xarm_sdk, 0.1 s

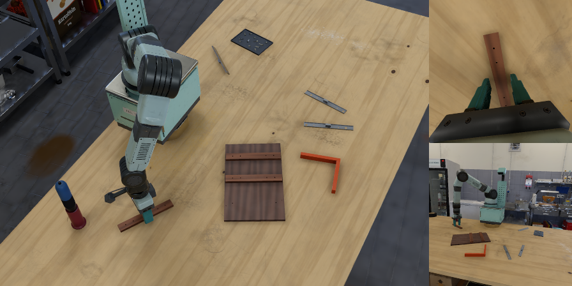R 179 -359 21, 0 0 -100, -87 50 0, 44. Camera 917 -1001 1465, -37 53 -77, 86 51 -6
arm.set_servo_cartesian([178.7, -359.3, 21.2, 179.8, -0.2, -120.1])
arm.set_gripper_position(394)

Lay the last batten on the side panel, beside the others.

arm.set_servo_cartesian([178.2, -358.7, 15.6, 179.8, -0.2, -120.1])
